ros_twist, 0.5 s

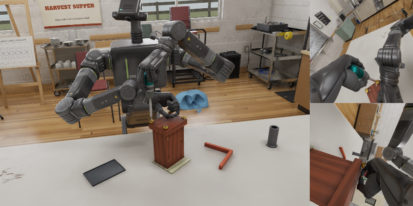R 458 110 202, 71 50 -50, -58 82 -1, 0, tips 17 37 106, 18 57 108, 6 43 74, -10 40 66, -21 39 60. L 472 8 351, 0 -5 -100, -50 87 -4, 27, tips 15 -27 124, 23 -68 125, 7 -70 125, -10 -43 56, -21 -42 51. Base. Camera 1331 -71 654, -91 10 -40, 13 99 -5

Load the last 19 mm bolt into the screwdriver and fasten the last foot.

right_twist: {linear: {x: 0.001, y: 0.000, z: 0.000}, angular: {x: 0.00, y: 0.00, z: 0.00}}
right_gripper: {position: 0.000}
right_thumb: {thumb_x: 0.000, thumb_y: 0.000, thumb_z: 0.000}
right_index: {index_x: 0.000, index_y: 0.000, index_z: 0.000}
right_middle: {middle_x: 0.000, middle_y: 0.000, middle_z: 0.000}
right_ring: {ring_x: 0.000, ring_y: 0.000, ring_z: 0.000}
right_little: {little_x: 0.000, little_y: 0.000, little_z: 0.000}
left_twist: {linear: {x: -0.001, y: -0.001, z: 0.001}, angular: {x: 0.00, y: 0.00, z: 0.00}}
left_gripper: {position: 0.012}
left_thumb: {thumb_x: 0.000, thumb_y: 0.000, thumb_z: 0.000}
left_index: {index_x: 0.000, index_y: 0.000, index_z: 0.000}
left_middle: {middle_x: 0.000, middle_y: 0.000, middle_z: 0.000}
left_ring: {ring_x: 0.000, ring_y: 0.000, ring_z: 0.000}
left_little: {little_x: 0.000, little_y: 0.000, little_z: 0.000}
cmd_vel: {linear: {x: 0.000, y: 0.000}, angular: {z: 0.000}}
